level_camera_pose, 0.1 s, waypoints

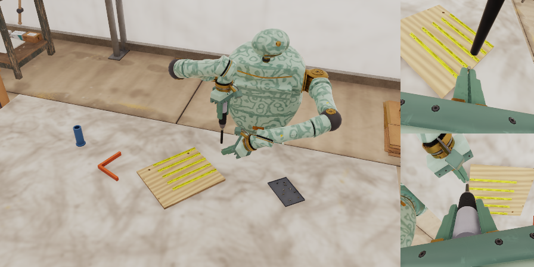R 93 915 1305, 1 100 -1, -64 0 -77, 31. L 108 1111 1300, -73 60 32, 40 1 92, 2. Base. Camera 1240, 0 61 79, 100 0 0
R523729576501600499436500423031 L527778575427560532540501592002 B500500500

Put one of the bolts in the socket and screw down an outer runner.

R524733576501600499436500423021 L527778575427560532540501592000 B500501500
